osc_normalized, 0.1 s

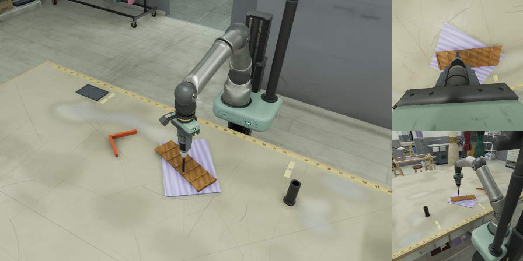R 633 13 190, 0 1 -100, -38 -92 -1, 36. Base. Camera 1444 443 1030, -69 -33 -65, -47 88 5

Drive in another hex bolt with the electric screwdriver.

[0.016, -0.008, 0.001, 0.000, 0.000, 0.000, 1.00, 0.000, 0.000, 0.000]
